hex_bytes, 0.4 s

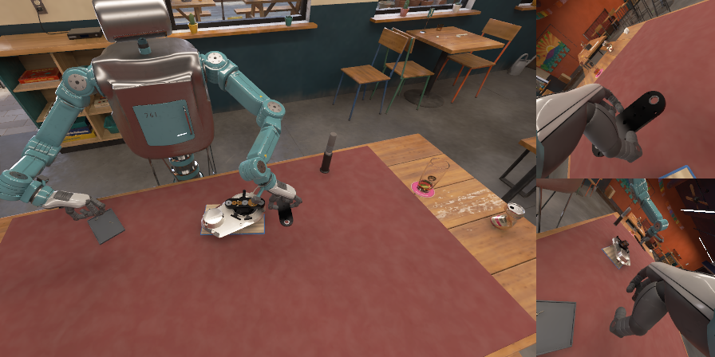R -584 694 499, 17 98 -5, 98 -16 13, 21, tips 17 22 106, 17 72 108, 7 43 74. L 63 729 568, 1 100 0, -99 1 -12, 27, tips 16 -18 107, 17 -75 107, 6 -45 63. Base. Camera 850, 0 71 70, 100 -1 0

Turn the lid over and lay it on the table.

800800800800800800C69800800800800800800800800800800800800800800800E14800800800800800800800800800800742802
